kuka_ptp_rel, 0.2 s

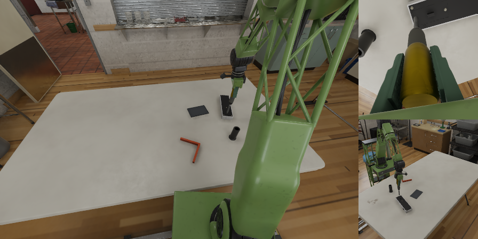R joints 8 28 116 -14 38 -80, 721 -127 212, -2 -14 -99, 99 -11 0, 34. Torso joints 587. Base. Head 2 48. Camera 19 197 747, 67 2 -74, 3 -100 0

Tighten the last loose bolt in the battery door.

PTP_REL {A1 0.62, A2 -0.30, A3 0.44, A4 1.24, A5 -1.07, A6 -2.13}
GRIP(0.0)
